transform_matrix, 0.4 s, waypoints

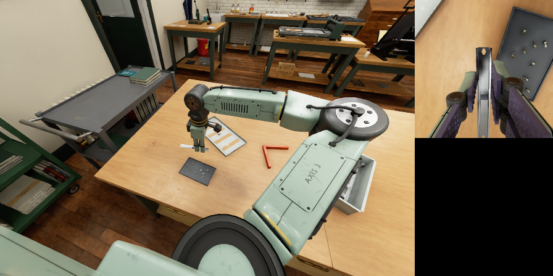R 600 169 856, 0 0 -100, -99 -12 0, 15. Base. Head 17 47. Camera 232 24 1337, 65 20 -73, 29 -96 0
matrix: 0.117 -0.993 0.001 0.600 -0.993 -0.117 0.004 0.169 -0.004 -0.002 -1.000 0.856; gripper: 0.015
base: 0.000 0.000 0.000
head: 0.298 0.822

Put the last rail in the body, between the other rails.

matrix: -0.473 -0.881 0.004 0.622 -0.881 0.473 -0.001 0.072 -0.002 -0.004 -1.000 0.856; gripper: 0.008
